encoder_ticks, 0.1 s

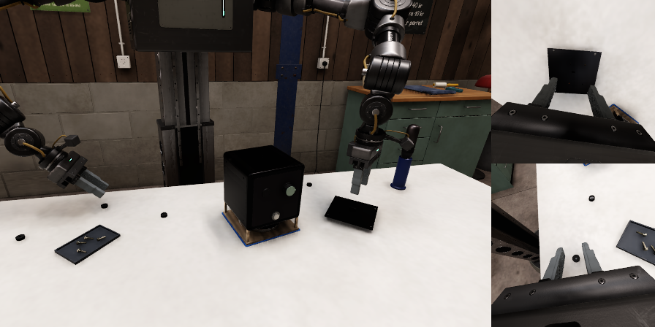R joints 35 73 -113 109 4 9 -158, 217 -318 60, 15 69 -71, 98 -20 0, 34. L joints 78 35 -116 82 -57 -5 -15, 522 324 98, -1 0 -100, 46 -89 0, 60. Torso joints 873. Base. Camera 1010 -241 447, -83 38 -40, 41 91 2
2443,2873,758,3283,2098,2149,256,34,2931,2451,733,2979,1404,1986,1872,60,873,0,0,2048

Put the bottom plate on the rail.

2443,2873,758,3284,2098,2148,255,34,2899,2444,752,2937,1415,1976,1942,60,873,0,0,2048
